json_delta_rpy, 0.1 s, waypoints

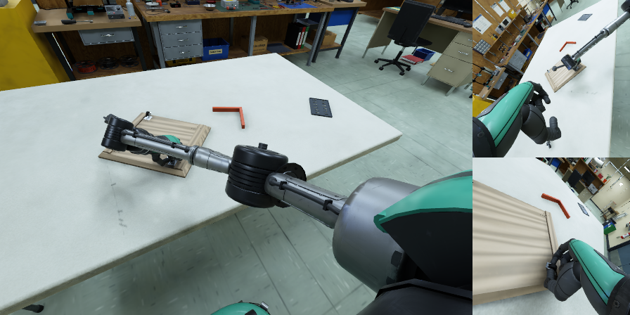R 609 -77 24, 2 -5 -100, 33 -94 5, 1, tips 17 35 106, 18 58 107, 6 45 63, -10 43 56, -22 42 51. L 471 270 333, 0 0 -100, -71 71 0, 17, tips 17 -24 106, 17 -70 108, 7 -44 74, -10 -40 66, -22 -40 59. Base. Head -27 40. Camera 134 -38 525, 59 -35 -73, -45 -89 6

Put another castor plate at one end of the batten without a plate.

{"right": {"position": {"x": -0.4, "y": -0.1, "z": -1.2}, "rotation": {"roll": 0.0, "pitch": 0.0, "yaw": 0.3}, "grip": 0.00, "thumb": {"thumb_x": 0.3, "thumb_y": 5.0, "thumb_z": -2.6}, "index": {"index_x": 0.6, "index_y": -4.7, "index_z": -2.4}, "middle": {"middle_x": 0.0, "middle_y": 0.0, "middle_z": -0.1}, "ring": {"ring_x": 0.7, "ring_y": 0.4, "ring_z": -0.3}, "little": {"little_x": 0.4, "little_y": 0.0, "little_z": 0.0}}, "left": {"position": {"x": -0.5, "y": 0.1, "z": 0.4}, "rotation": {"roll": -0.1, "pitch": 0.1, "yaw": 0.4}, "thumb": {"thumb_x": -0.2, "thumb_y": -0.5, "thumb_z": 0.0}, "index": {"index_x": -0.8, "index_y": 0.0, "index_z": -0.1}, "middle": {"middle_x": 0.0, "middle_y": -0.1, "middle_z": -0.6}, "ring": {"ring_x": -0.1, "ring_y": 0.3, "ring_z": -0.4}, "little": {"little_x": -0.3, "little_y": 0.0, "little_z": 0.1}}, "base": {"forward": -0.3, "left": 0.3, "turn_left": 0.0}, "head": {"pan": 0.1, "tilt": 0.0}}
